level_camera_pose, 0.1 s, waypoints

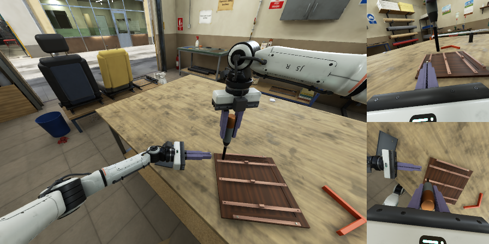R 166 318 328, 6 100 -6, 100 -5 5, 30. L 120 494 359, 99 11 5, 5 0 -100, 2. Base. Camera 1336, 0 62 78, 100 0 0
R541580332506600494600495505030 L530623340599511505505500400002 B500500500

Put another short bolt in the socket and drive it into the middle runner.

R533578340500600500600500505000 L530623340599511505505500400000
